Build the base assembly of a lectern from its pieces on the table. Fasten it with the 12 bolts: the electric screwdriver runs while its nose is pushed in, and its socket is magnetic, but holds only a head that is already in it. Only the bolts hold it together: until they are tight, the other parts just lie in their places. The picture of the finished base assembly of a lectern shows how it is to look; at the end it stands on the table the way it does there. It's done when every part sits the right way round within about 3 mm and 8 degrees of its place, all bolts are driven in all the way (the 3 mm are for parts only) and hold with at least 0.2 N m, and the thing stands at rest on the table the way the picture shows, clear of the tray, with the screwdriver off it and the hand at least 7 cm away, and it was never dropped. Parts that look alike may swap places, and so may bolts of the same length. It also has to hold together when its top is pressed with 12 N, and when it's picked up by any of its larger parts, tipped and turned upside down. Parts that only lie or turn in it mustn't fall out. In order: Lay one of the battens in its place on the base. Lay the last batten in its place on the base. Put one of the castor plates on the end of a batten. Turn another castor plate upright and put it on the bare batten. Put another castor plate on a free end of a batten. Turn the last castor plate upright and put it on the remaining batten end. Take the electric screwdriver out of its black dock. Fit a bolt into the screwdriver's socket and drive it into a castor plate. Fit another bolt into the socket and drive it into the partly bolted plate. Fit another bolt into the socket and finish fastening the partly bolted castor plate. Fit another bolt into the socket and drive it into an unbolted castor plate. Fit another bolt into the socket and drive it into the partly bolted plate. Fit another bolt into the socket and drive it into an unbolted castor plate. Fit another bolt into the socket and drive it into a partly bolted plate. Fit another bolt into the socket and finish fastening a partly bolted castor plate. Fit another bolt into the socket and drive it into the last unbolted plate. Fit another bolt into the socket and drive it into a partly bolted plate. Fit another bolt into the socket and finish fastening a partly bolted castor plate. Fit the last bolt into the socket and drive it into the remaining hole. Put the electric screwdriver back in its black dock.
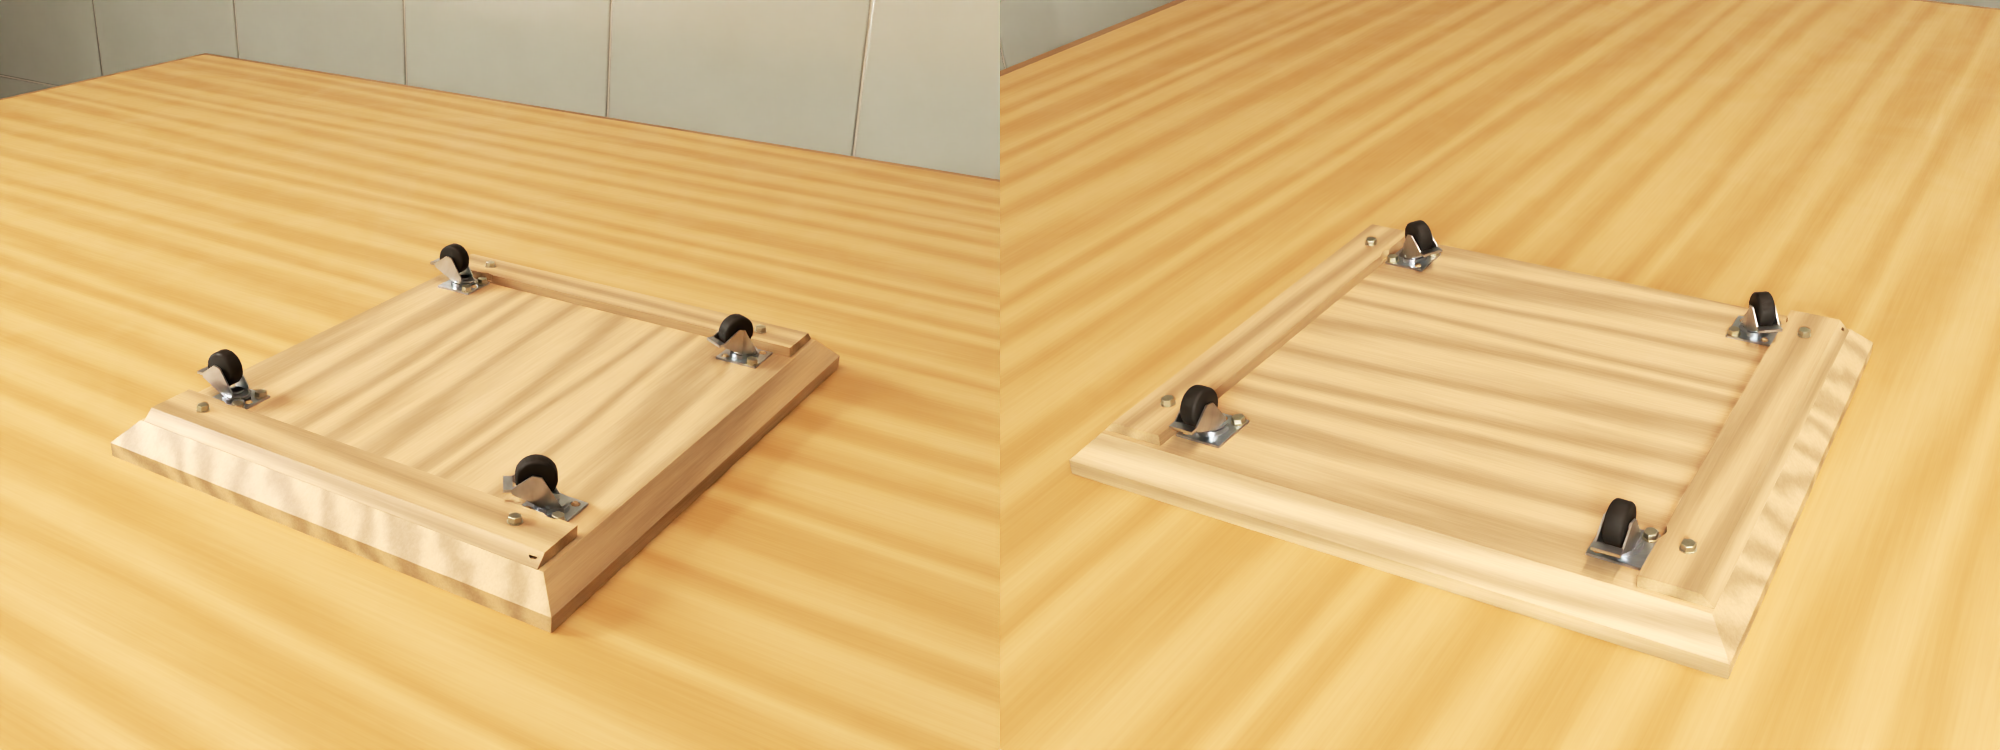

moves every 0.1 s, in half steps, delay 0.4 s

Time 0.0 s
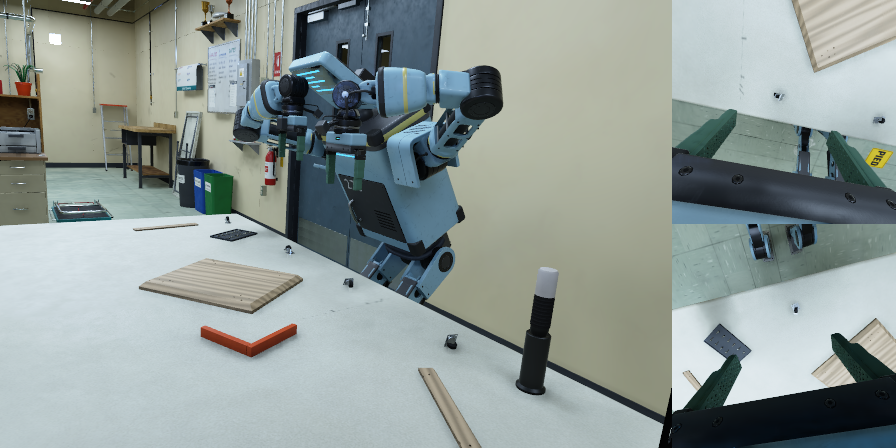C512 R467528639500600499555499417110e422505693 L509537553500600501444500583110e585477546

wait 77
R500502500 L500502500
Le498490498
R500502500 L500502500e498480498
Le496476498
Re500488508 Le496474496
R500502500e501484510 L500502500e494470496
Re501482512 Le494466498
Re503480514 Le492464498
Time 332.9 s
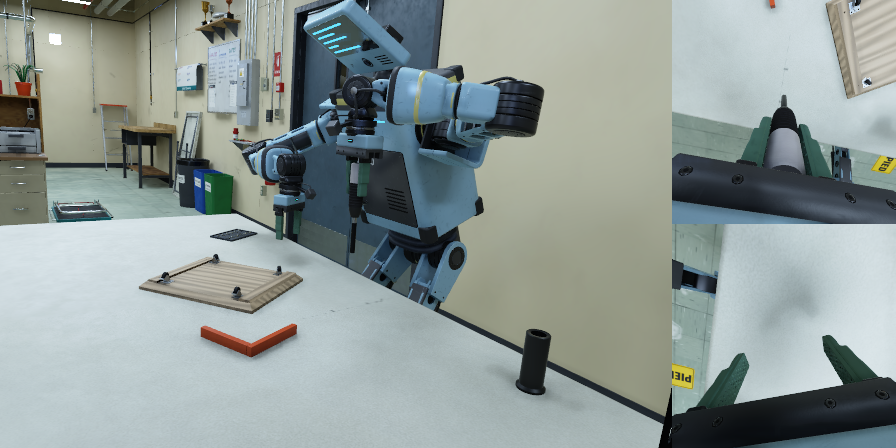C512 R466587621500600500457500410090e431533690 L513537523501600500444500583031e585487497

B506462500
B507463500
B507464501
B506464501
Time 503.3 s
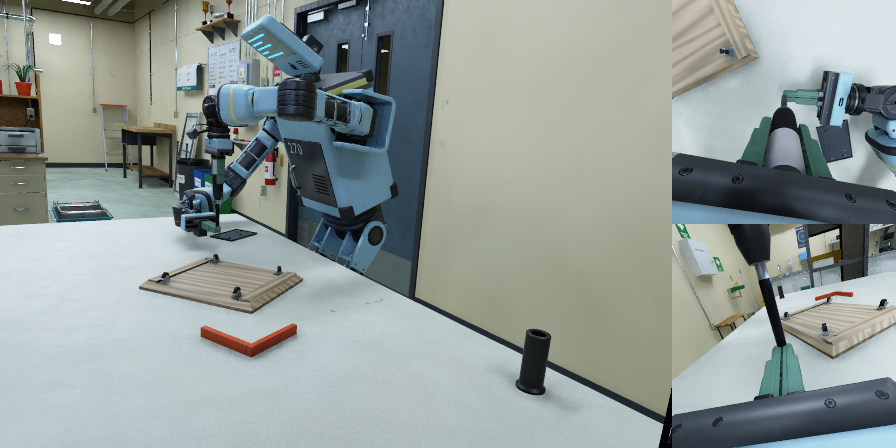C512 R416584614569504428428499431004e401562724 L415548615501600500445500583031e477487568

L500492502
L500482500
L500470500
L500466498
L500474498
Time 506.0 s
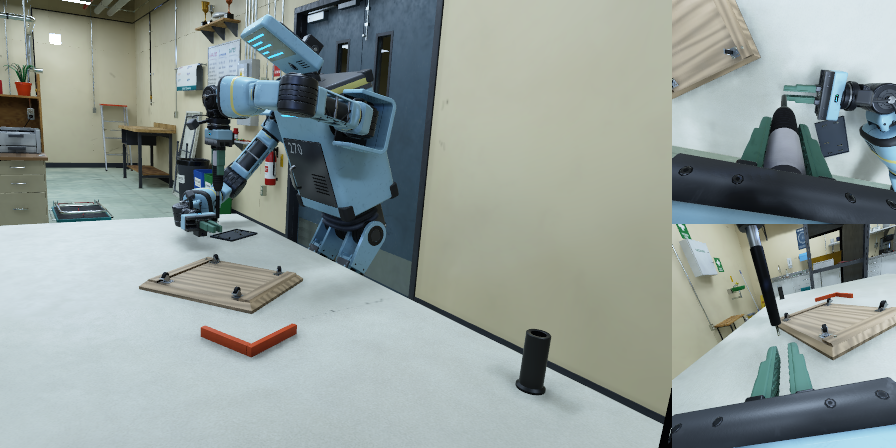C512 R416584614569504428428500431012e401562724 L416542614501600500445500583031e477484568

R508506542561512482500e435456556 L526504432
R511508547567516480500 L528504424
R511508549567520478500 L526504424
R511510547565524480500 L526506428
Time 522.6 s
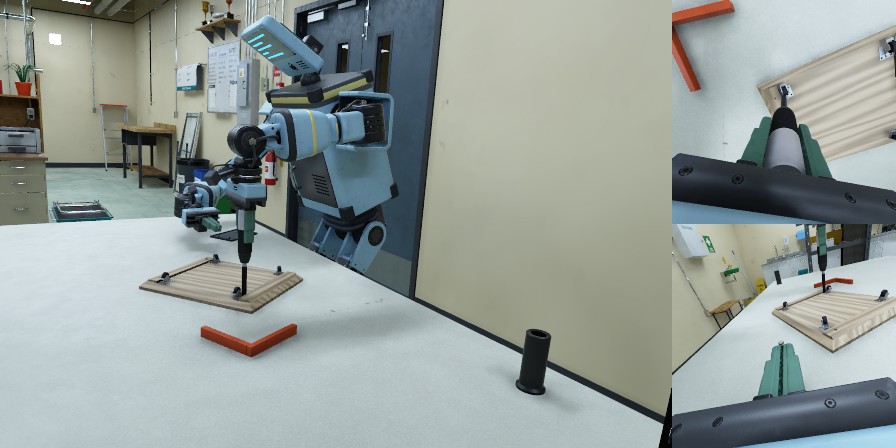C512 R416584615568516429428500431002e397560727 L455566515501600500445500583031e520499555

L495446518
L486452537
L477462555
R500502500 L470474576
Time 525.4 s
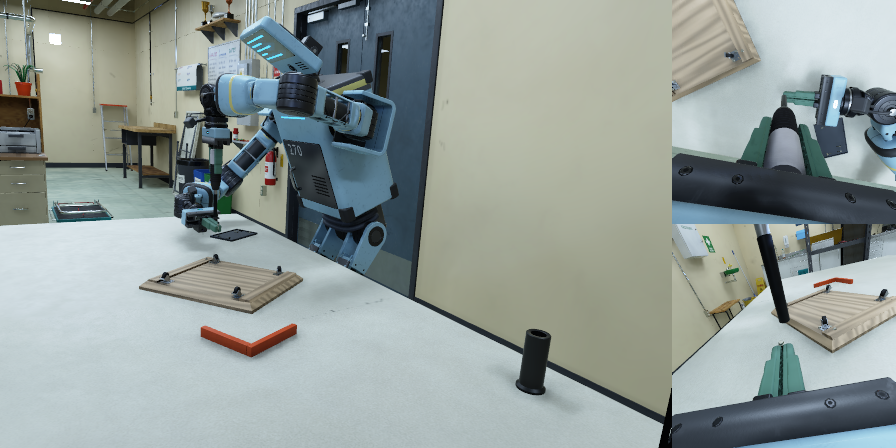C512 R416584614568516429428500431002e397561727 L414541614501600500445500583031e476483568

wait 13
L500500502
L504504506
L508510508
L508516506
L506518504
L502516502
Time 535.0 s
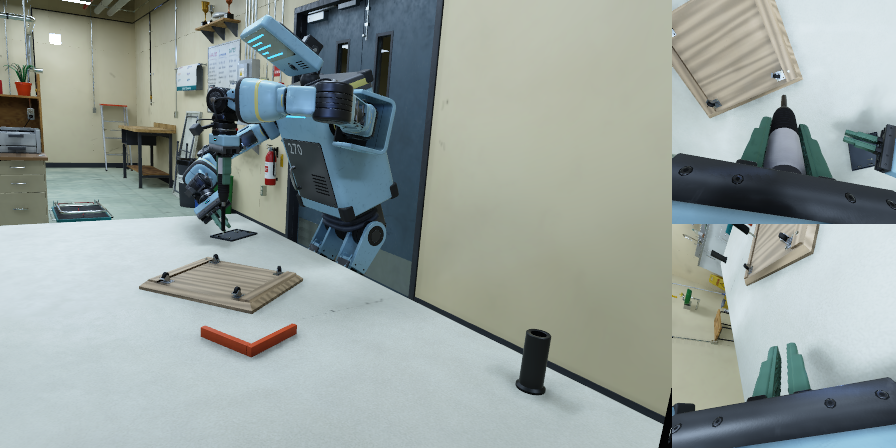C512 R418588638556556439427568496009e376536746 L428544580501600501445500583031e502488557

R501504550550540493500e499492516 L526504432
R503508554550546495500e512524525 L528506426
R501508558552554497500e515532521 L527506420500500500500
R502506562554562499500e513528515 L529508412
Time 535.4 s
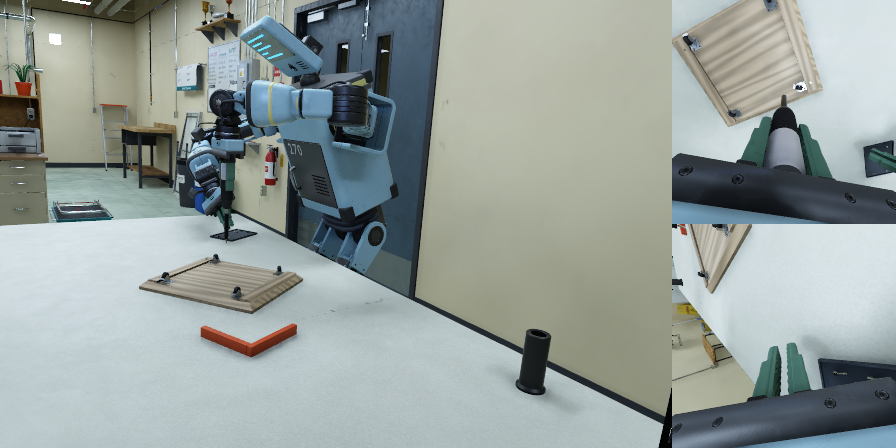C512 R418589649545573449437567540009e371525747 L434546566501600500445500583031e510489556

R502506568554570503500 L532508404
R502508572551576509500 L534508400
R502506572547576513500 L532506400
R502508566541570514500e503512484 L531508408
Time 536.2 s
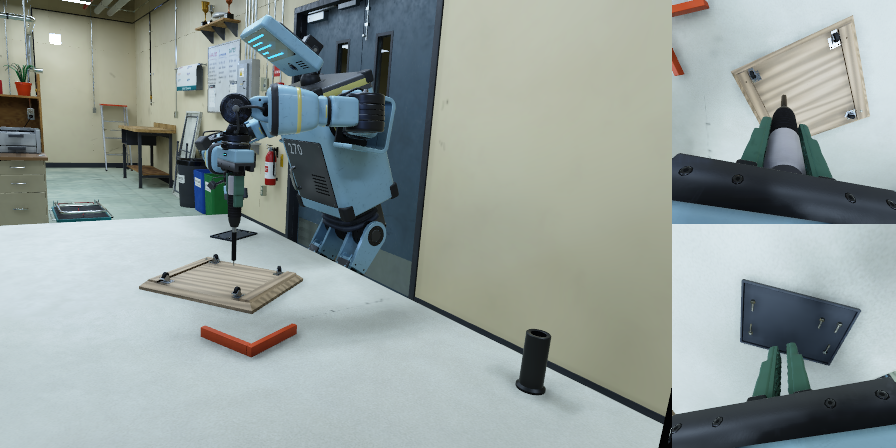C512 R418592677509599487514512598009e375533751 L448550527501600501444500583031e519492555

R500514506 L502510492
R502510502 L500506498
hold
hold
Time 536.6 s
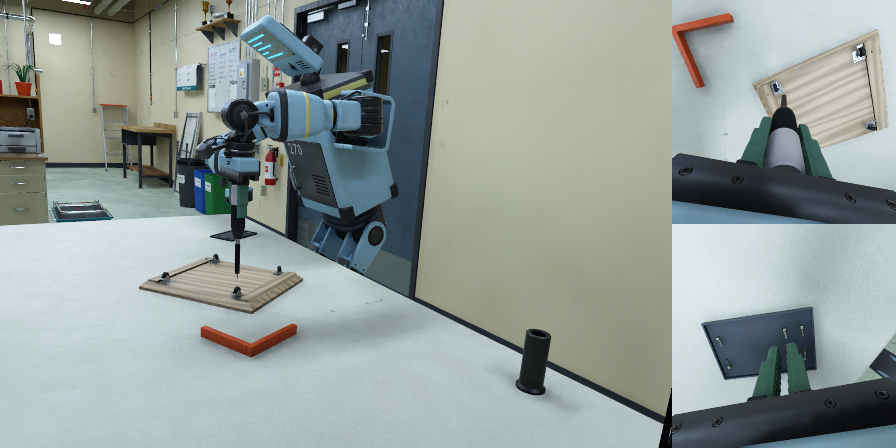C512 R418595684500600499539501592009e376536749 L451553517501600501444500583031e518494555

hold
hold
hold
hold
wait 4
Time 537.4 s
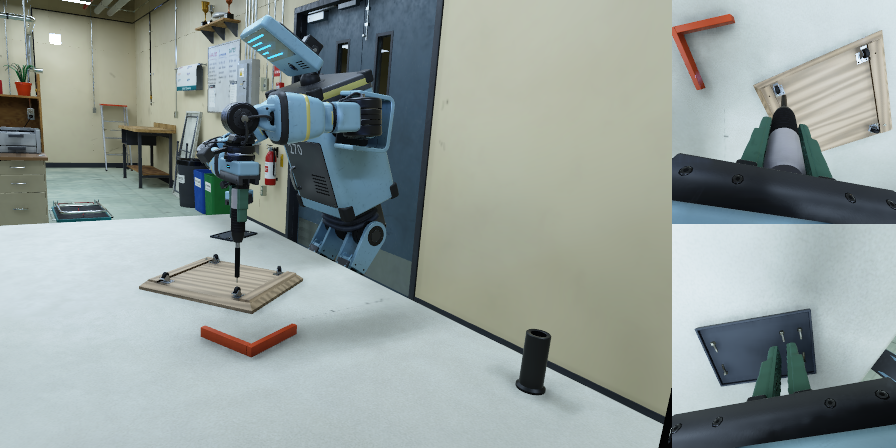C512 R418596684500600500539500592009e376537749 L451554516501600500444500583031e518495555

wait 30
R500502500 L500500500
R498506502500498500500 L502506500
R498514502500496500500 L504514500
R496520502500496500500 L504520500e500500500
R496522502500496500500 L502522500
R498522502 L500520500
R502520502 L502518502
R502510500 L500508502
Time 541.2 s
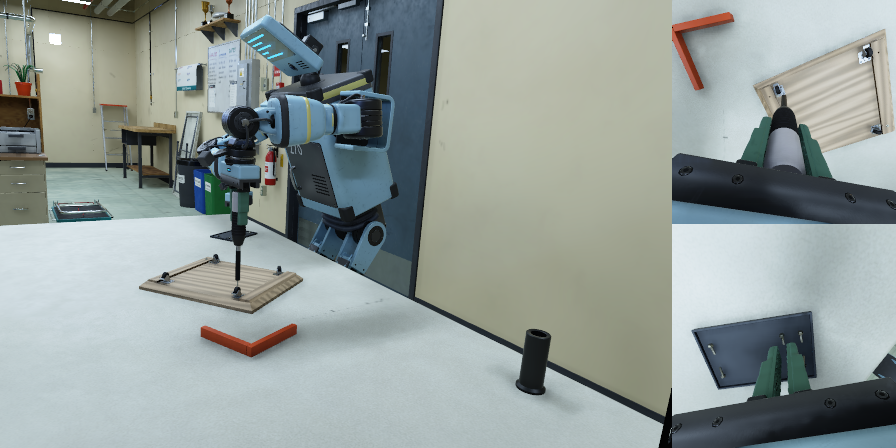C512 R418599684500600500537500593009e377537749 L452558516501600500444500583031e518495555

R500506500 L500504500
hold
L498504498
hold
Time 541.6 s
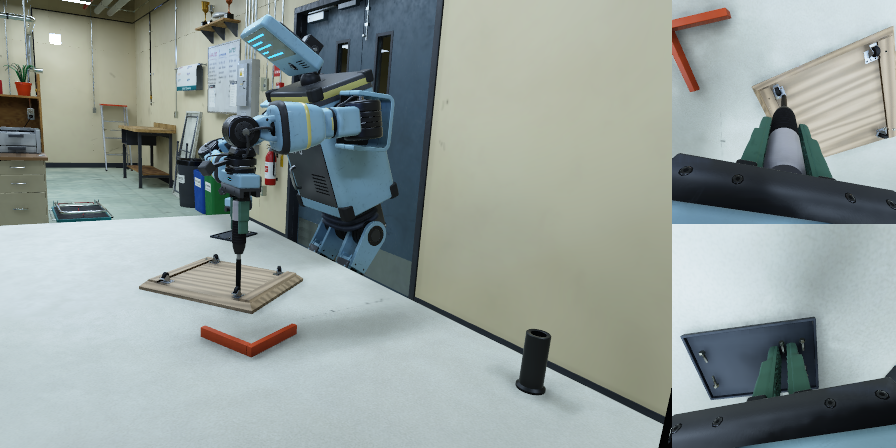C512 R418602685500600500536500593009e378538750 L452561516500600500444500583031e518496555

R500506500500500500491 L500502500
hold
L500496500
hold
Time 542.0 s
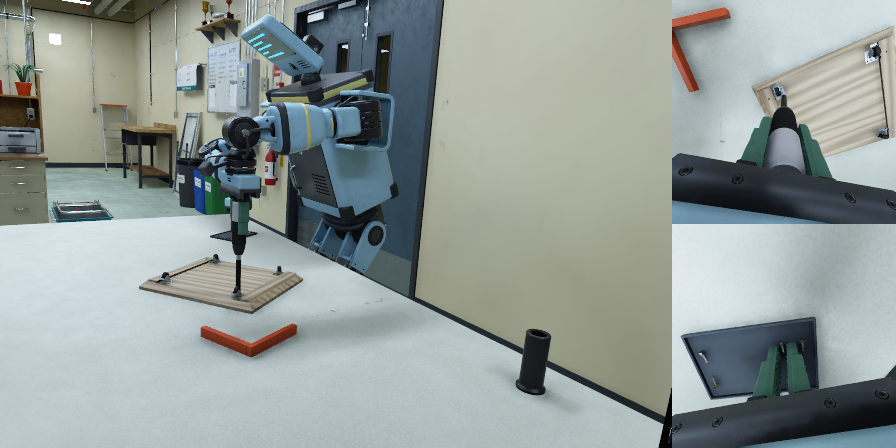C512 R418602685500600500536500593009e378538750 L452562516501600501444500583031e517497555

hold
hold
hold
hold
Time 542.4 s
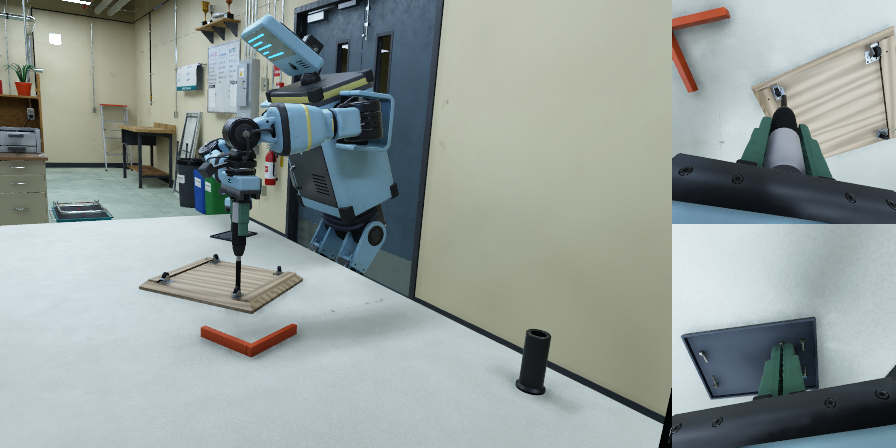C512 R418602685500600500536500593002e378538750 L452562516500600500444500583031e518497555

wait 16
R502500500 L500504500
R502494500e494494496 L500510498
R500484494496494498500 L500512498
R499476486494488496500 L500512500
R499476476490476493500 L500516500
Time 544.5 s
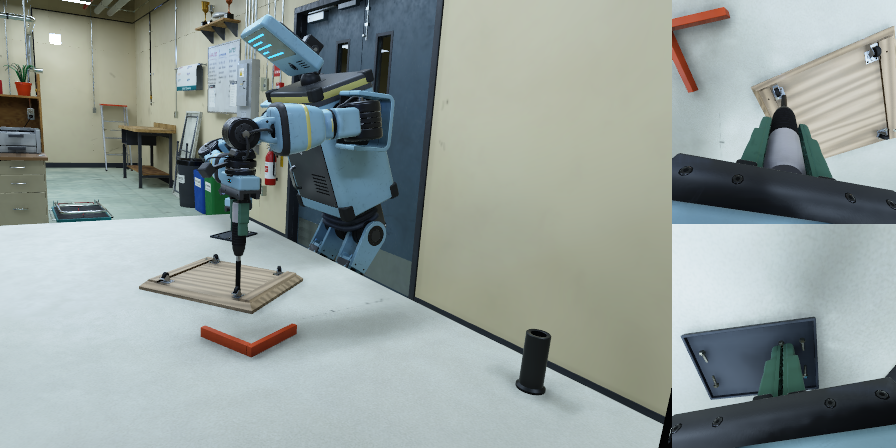C512 R418602685500600500536500593002e378538750 L452562516500600501444500583031e518497555

R500478466483464491500 L500520500
R501484456477454487500 L500518500
R501490448473446488500
R499492442469442488500e492484500
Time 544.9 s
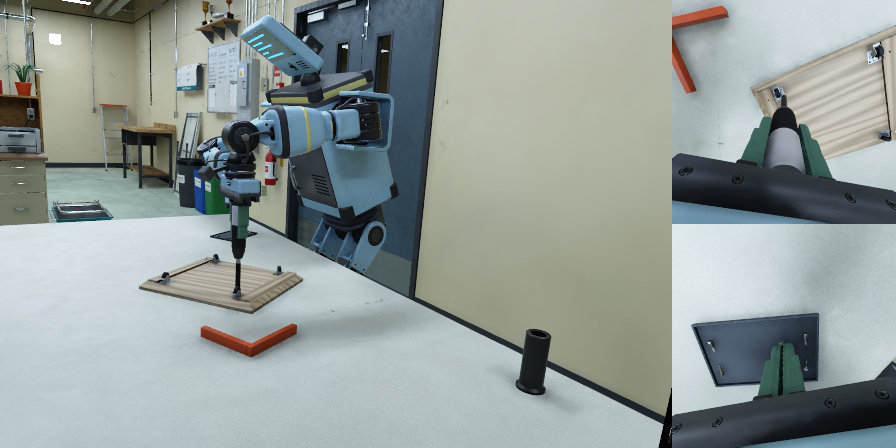C512 R418598682503600495526504597002e376536750 L452564516501600500444500583031e517498555

R499494442467442490500 L502518500
R497492442466444494500
R499490444462446496500
R499490444460446496500
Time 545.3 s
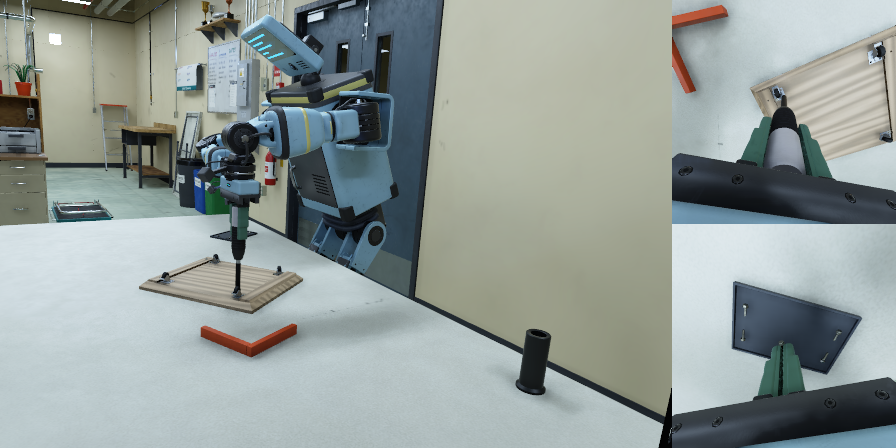C512 R418595671517597480488522597002e374532750 L452564516501600500444500583031e517498555

R497490444458448499500e498496494
R497488444456450503500
R499488444454452505500
R499490444450454507500 L500518500
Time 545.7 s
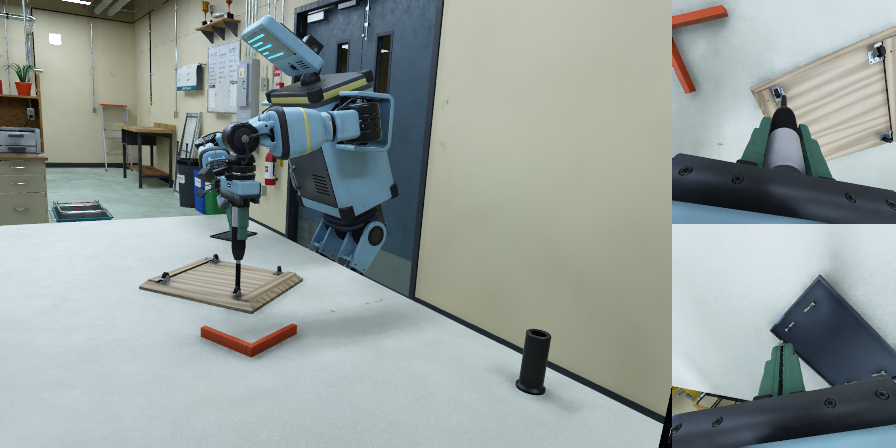C512 R418594659532588465453547575002e374531749 L452565516501600500444500583031e517498555

R499492446448456509500
R499490446449458511500
R499490446447460513500 L502518500
R497488444445464515500
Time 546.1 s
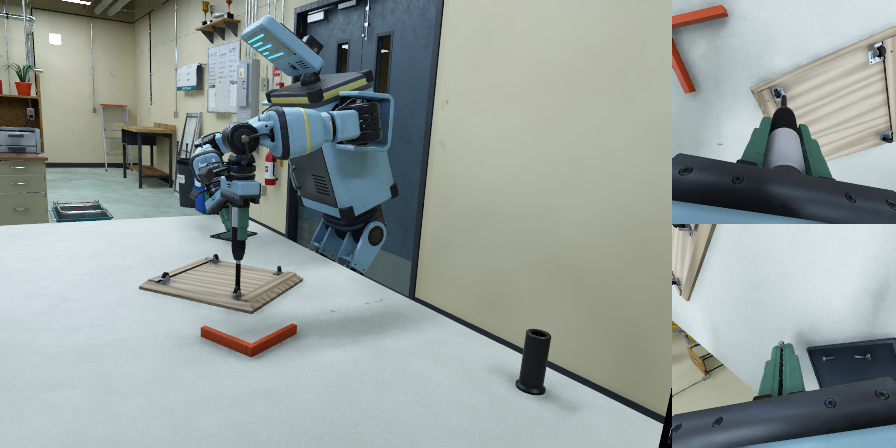C512 R418591647545574451431564533002e374533747 L452565516501600500444500583031e517498555

R495488444443466515500
R495488444441470518500
R497490446441472520500 L502518498
R497490446441476520500
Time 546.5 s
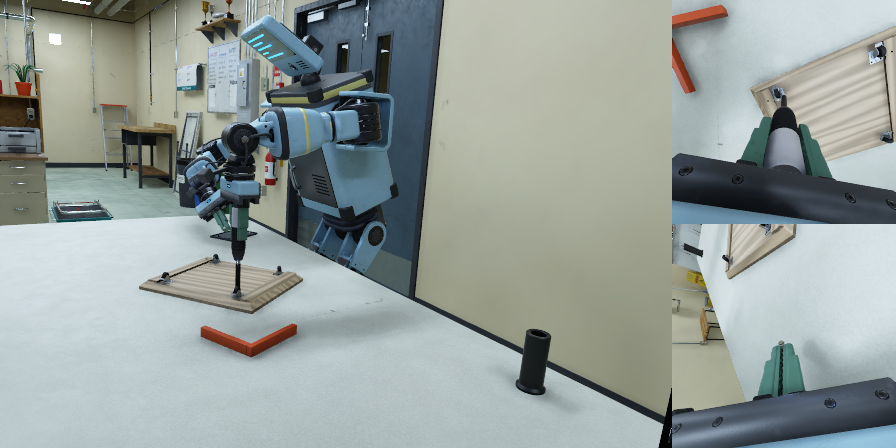C512 R417589636556557440422561485002e379541743 L452565516501600500444500583031e517498555

R497490446439480520500 L500518500
R497490452445484519500
R498490460453488517500
R498494472465492512500 L502518500
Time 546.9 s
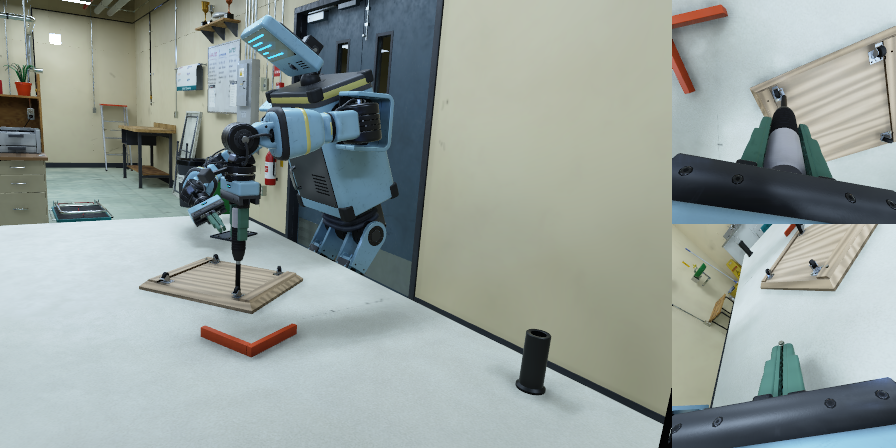C512 R416586624564536432423536447002e388553737 L452565516501600500444500583031e517498555

R499498482477494509500 L502520500
R497498490488498505500
R500500494
R498502496500500500500
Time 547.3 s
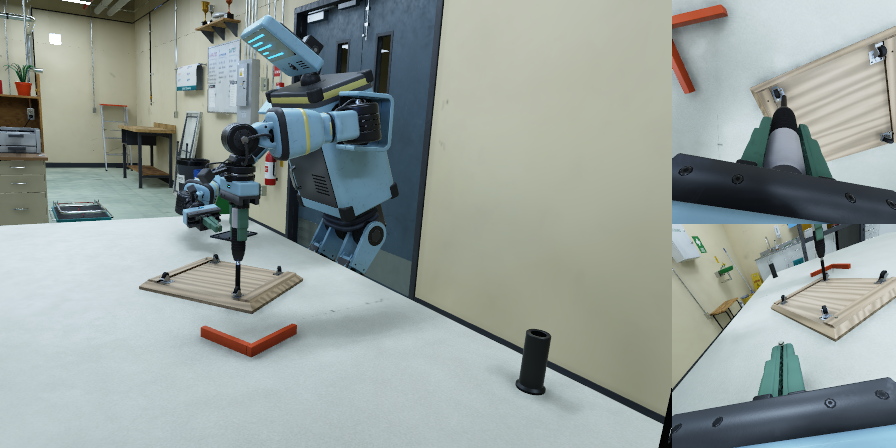C512 R416584615568518429427505432002e397560728 L452565516501600500444500583031e517498555

hold
hold
L500520498
hold
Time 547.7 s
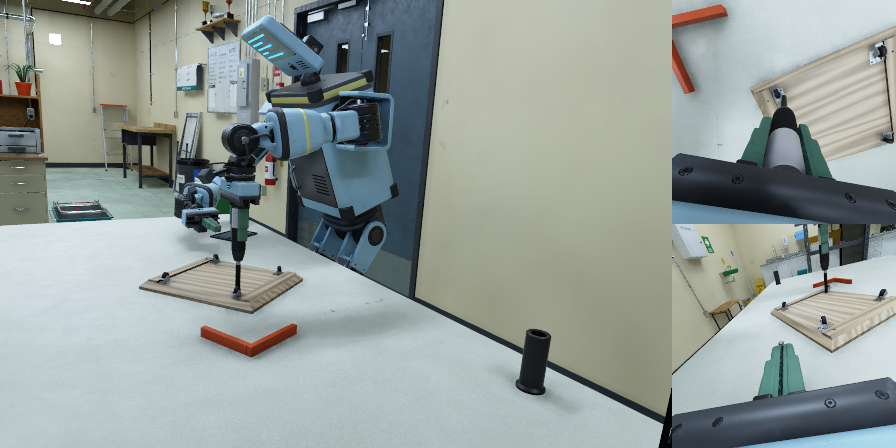C512 R416584614568516429428500431002e398560727 L452565516501600500444500583031e517498555

hold
hold
hold
hold
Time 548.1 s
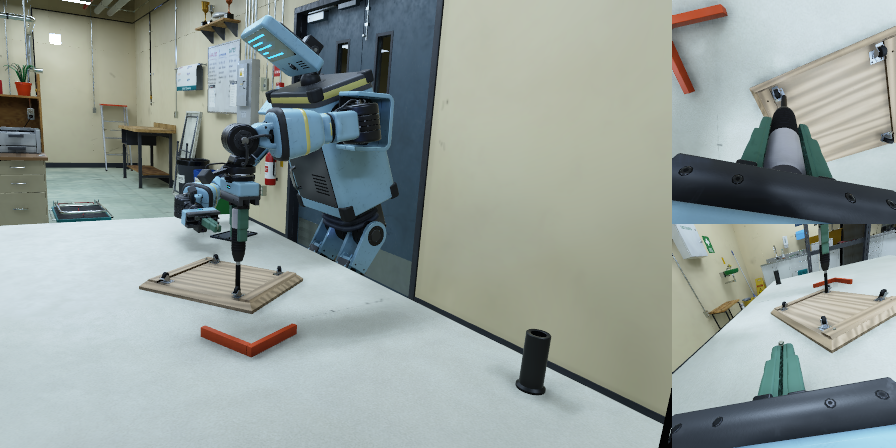C512 R416584614568516429428500431002e398560726 L451565516501600500444500583031e516498555

hold
hold
hold
hold
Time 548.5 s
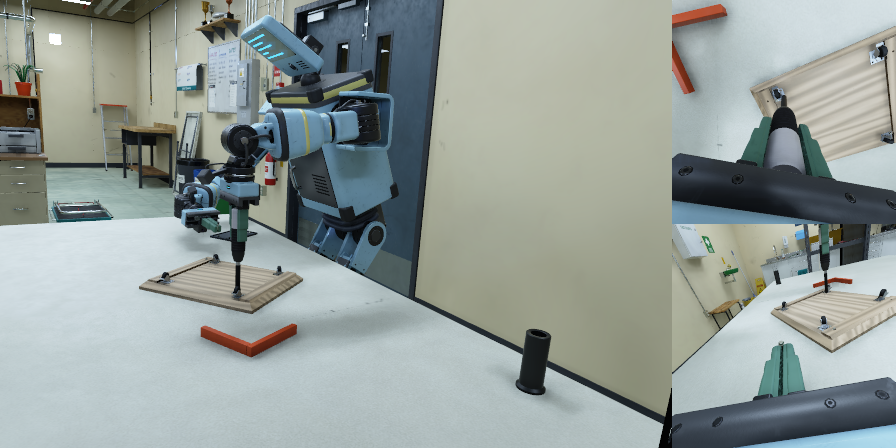C512 R416584614568516429428500431002e398560726 L451566516501600500444500583031e516499555

hold
hold
hold
hold
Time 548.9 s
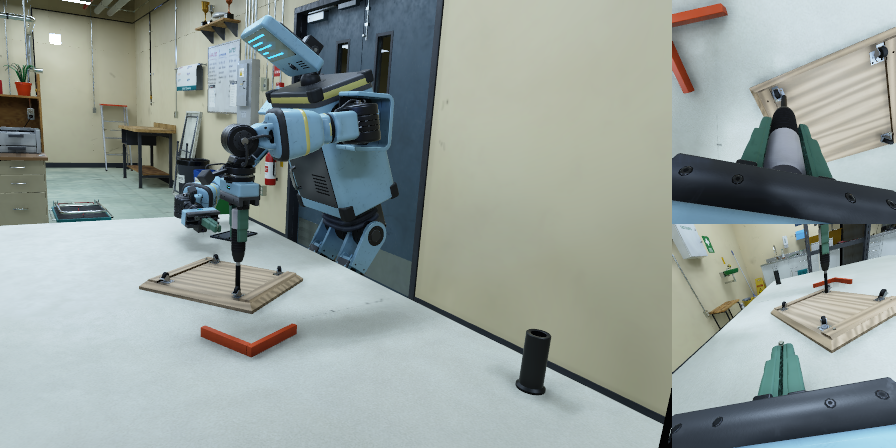C512 R416584614568516429428500431002e398560727 L452566516501600500444500583031e517499555

hold
hold
hold
hold
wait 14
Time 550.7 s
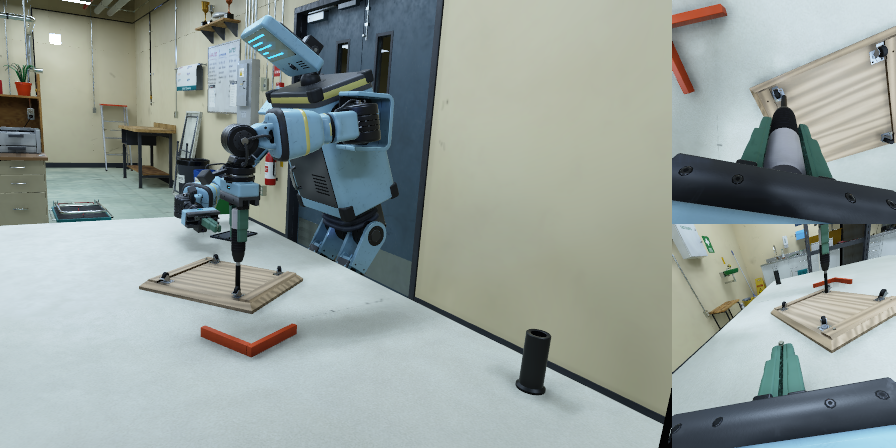C512 R416584614568516429428500431002e398560727 L452566516501600500444500583031e517499555

hold
hold
hold
hold
hold
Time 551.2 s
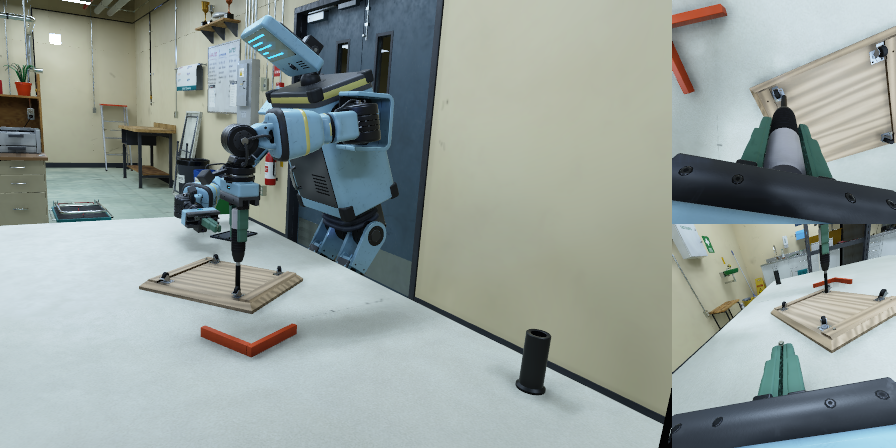C512 R416584614568516429428500431002e398560727 L452566516501600500444500583031e517499555

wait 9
L502512500
L502504500
L502486500
R500500500 L502470502
L498452508
L495442518e506474500
L486450537
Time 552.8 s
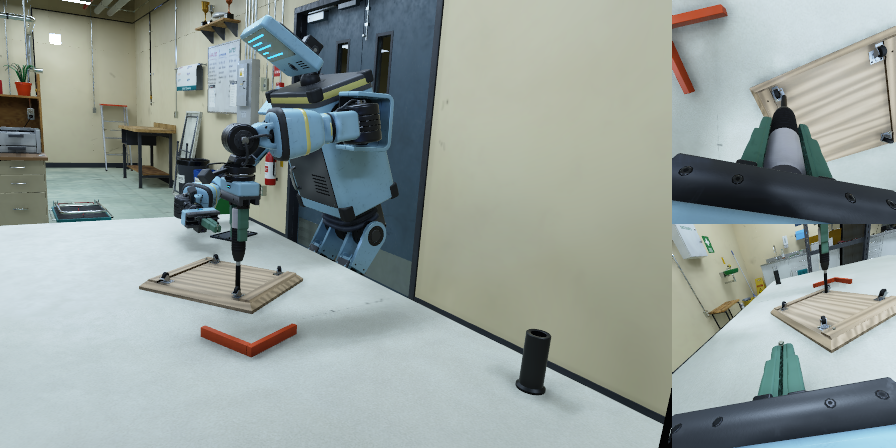C512 R416584614568516429428500431002e398560727 L452564516501600500444500583031e517498555

L479464553
L472472572
L467480588e496488500
L464484596
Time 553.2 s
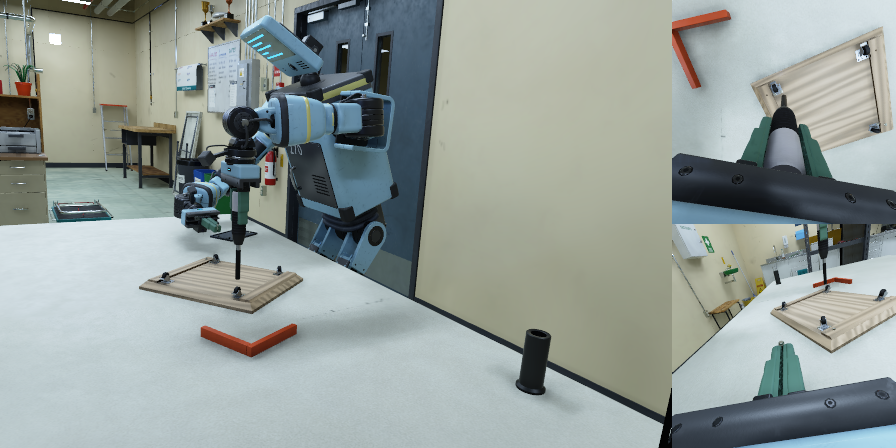C512 R416584614568516429428500431002e397560727 L450554521500600500444500583031e519494555

L462484596
L460482595
L462486596e466486504
L462488596
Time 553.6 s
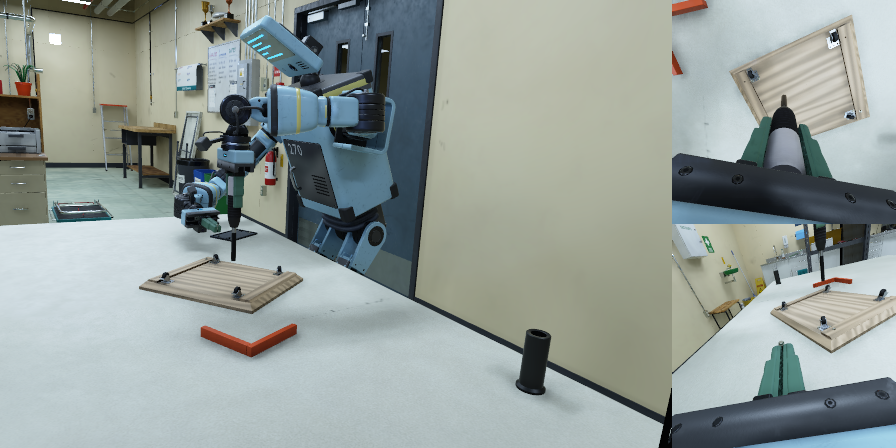C512 R416584614568516429428500431002e397561727 L443549538501600500444501583031e519492555

L462484596
L464488596
L462484594e447484511
L462486594
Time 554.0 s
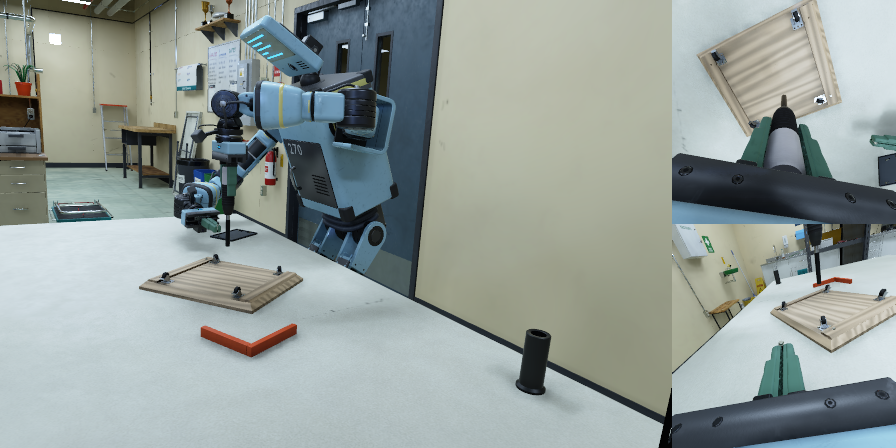C512 R416583614568516429428500431002e398560727 L435546559500600500444501583031e512489556

L462486596
L464486596
L466488594e435484526
L468488594
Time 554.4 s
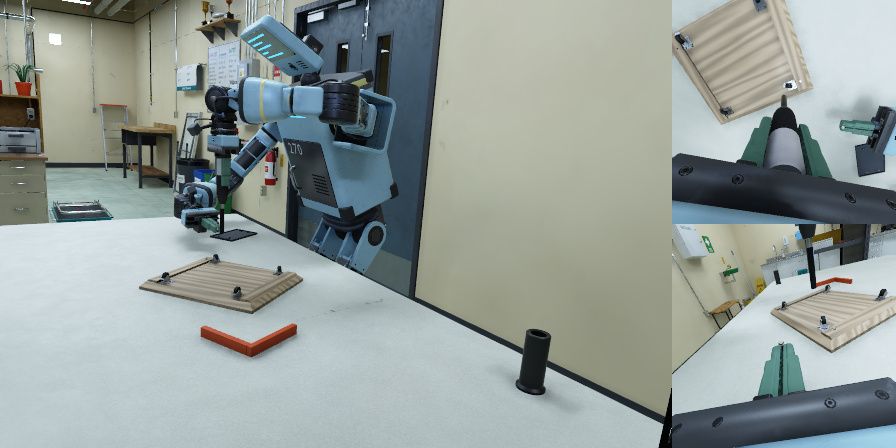C512 R416584614568516429428500431002e398560727 L426543580501600500444501583031e500487558

L469490590
L474494574
L479500555
L488502533e477494515
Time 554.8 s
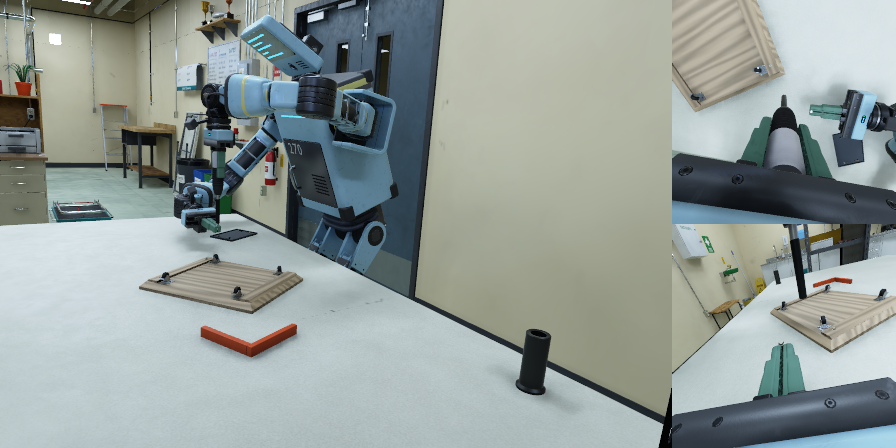C512 R416584614568516429428500431002e398560727 L418540601501600500444501583031e486484563

L495504514
L498504504
hold
L500498500
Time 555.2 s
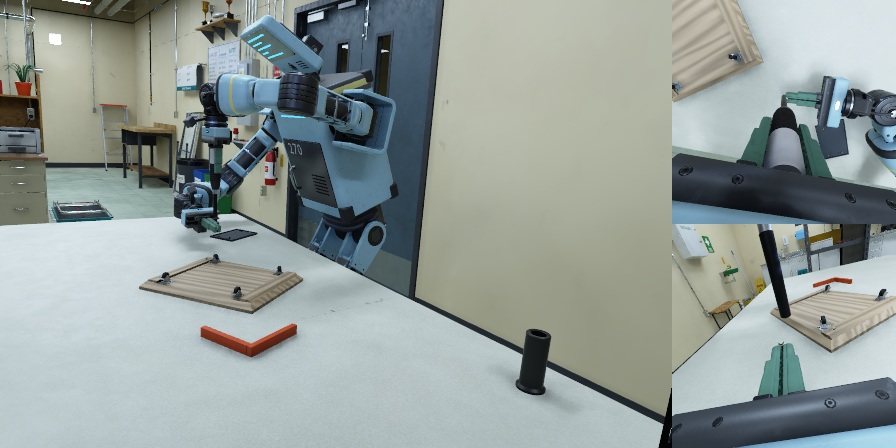C512 R416584614568516429428500431002e398560727 L414540613501600500444501583031e476483569

hold
hold
hold
hold
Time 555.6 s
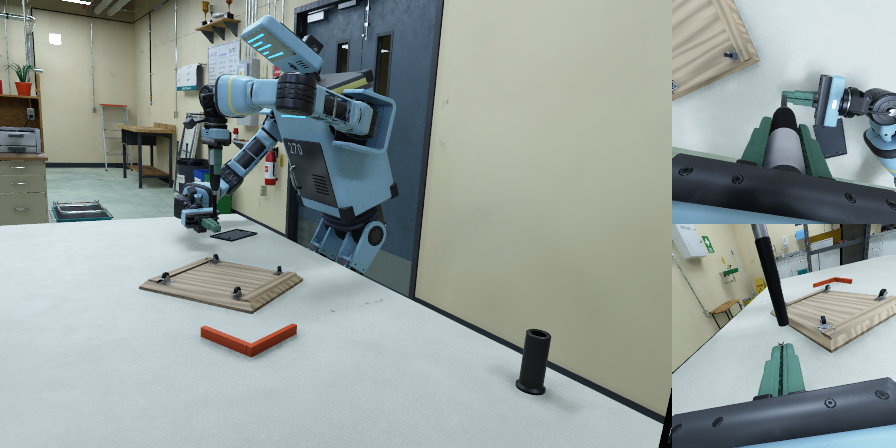C512 R416584614568516429428500431002e398560727 L413541614501600500444501583031e476483569

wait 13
L506502502
L510508505
L510514505
L506518504
L504518502
L502514502
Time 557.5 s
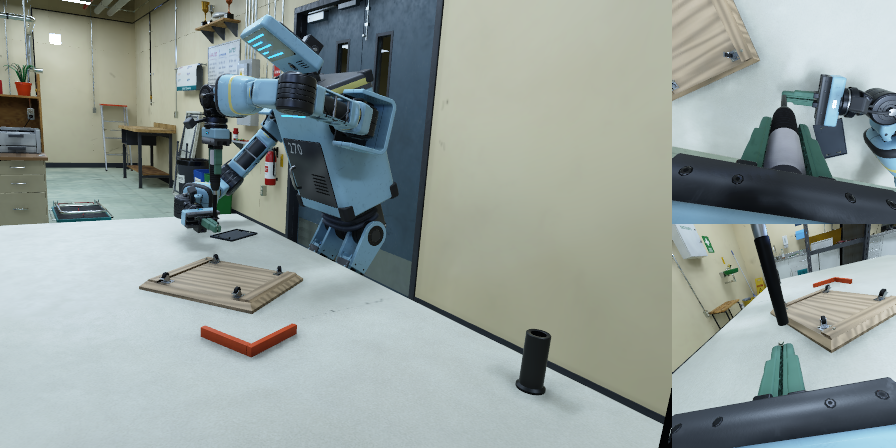C512 R416584614568516429428500431002e398560727 L414541614501600500444501583031e476484569

L500510500
L496506496
L500504496
R500498500 L506502500
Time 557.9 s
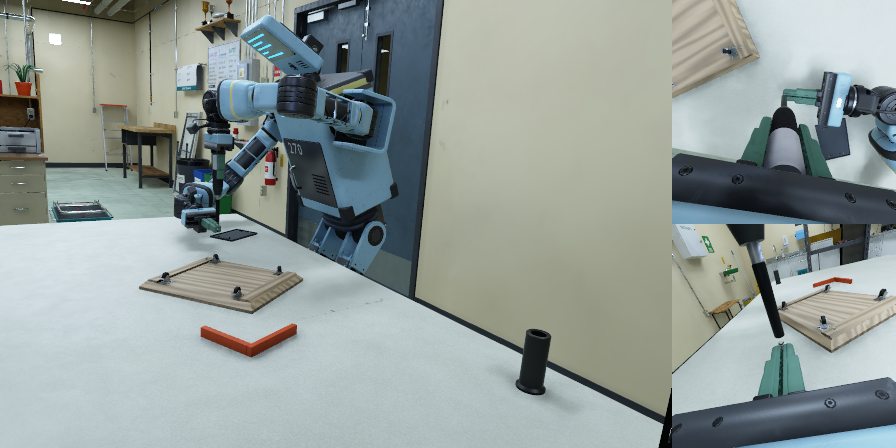C512 R416584614568516429428500431002e398560727 L416545615501600500444501583031e476486568

L506500504
L502500506
L496502504
L494502500
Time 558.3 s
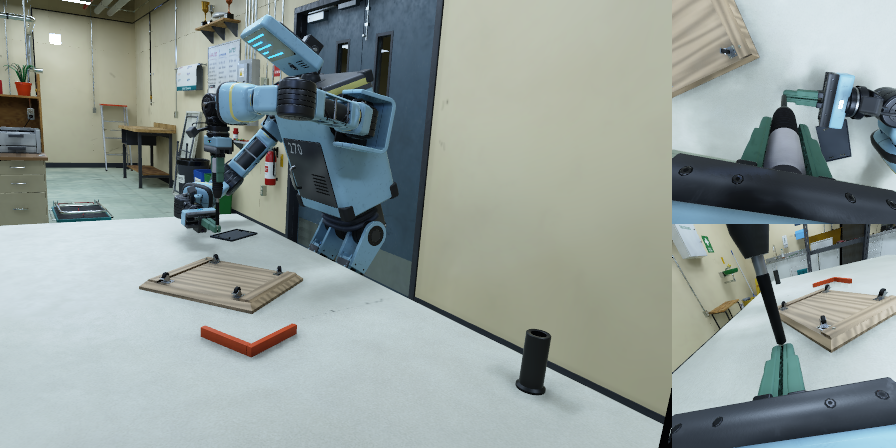C512 R416584614568516429428500431002e398560727 L416547615501600500444500583031e477486568

L498504496
L502504496
L504504498
L502506502
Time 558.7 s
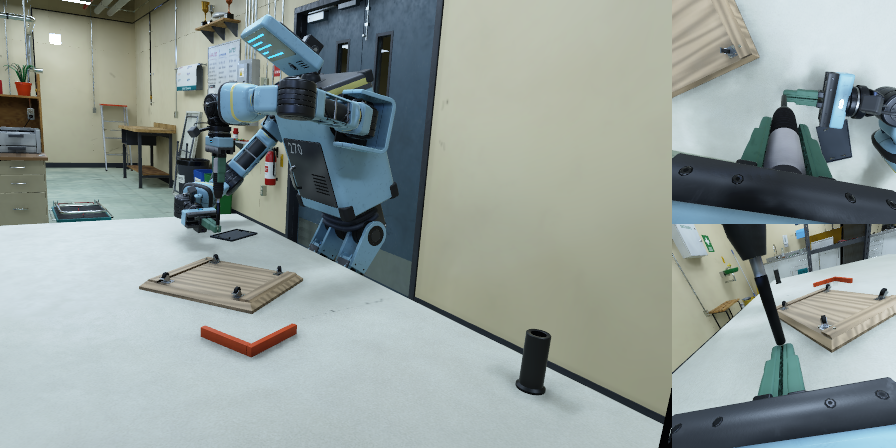C512 R416584614568516429428500431002e398560727 L415547615501600499444501583031e476486568

L502510502
L500514500
R500496500494500496500 L500514500
R500496500489500491500
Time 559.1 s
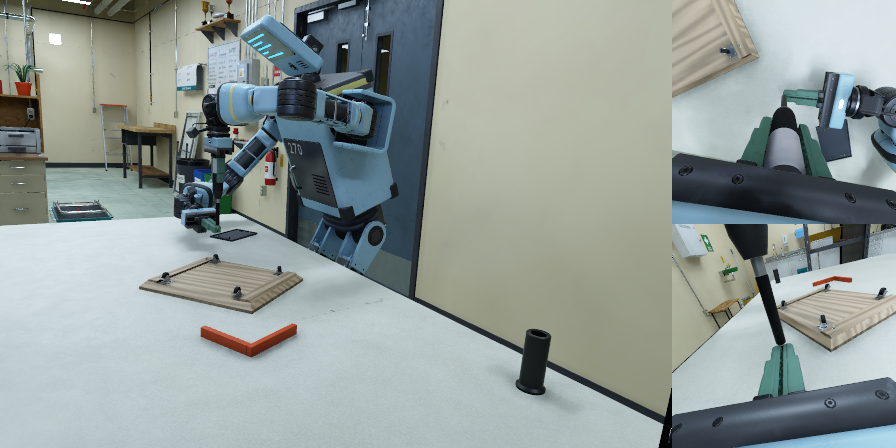C512 R416584614568517429428500431002e398560727 L416547615501600500444500583031e476487568

R502494500487500487500 L502508500
R502494500487500489500
R502494500490500493500 L502502500
L502498500
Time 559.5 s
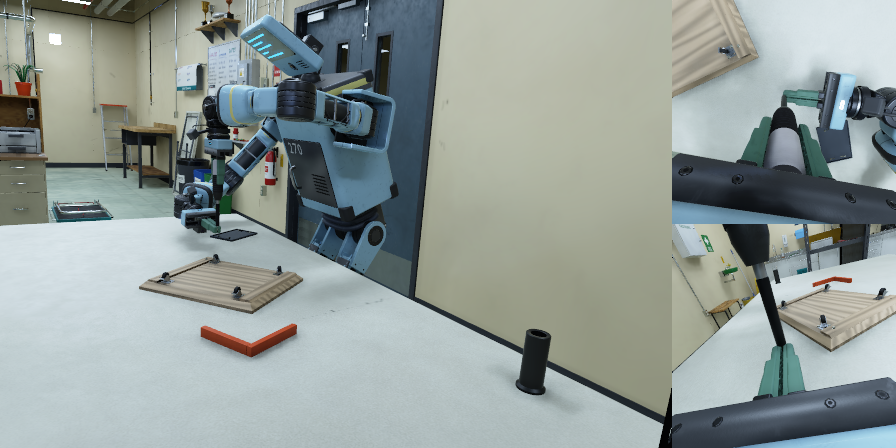C512 R416584614568514428428500431001e399561726 L415549615501600500444500583031e476487568

L500498500
L500502500
hold
hold
